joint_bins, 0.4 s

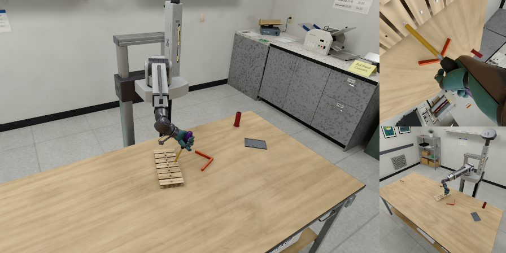R joints 24 77 75 54 -80 155, 654 -75 912, 85 40 -35, -53 66 -53, 0, tips 35 65 102, 19 32 74, 5 29 74, -9 26 68, -20 27 67. Torso joints 675. Base. Camera 1591 -749 1815, -69 47 -55, 53 85 6

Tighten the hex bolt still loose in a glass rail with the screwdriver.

130 131 128 129 125 130 0 129 129 127 128 128 127 128 128 128 128 129 128 128 128 129 128 128 128 128
